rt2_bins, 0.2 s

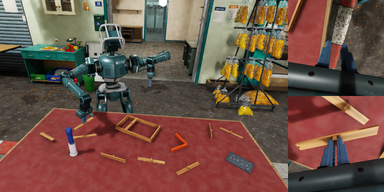R 535 -315 867, -20 -17 -96, 64 -77 0, 7. L 400 251 1037, 1 0 -100, -92 40 0, 21. Base. Camera 1636 -253 1625, -83 30 -47, 33 94 3

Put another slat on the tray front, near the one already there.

0 128 128 128 128 128 128 255 128 128 128 128 128 128 207 134 127 143
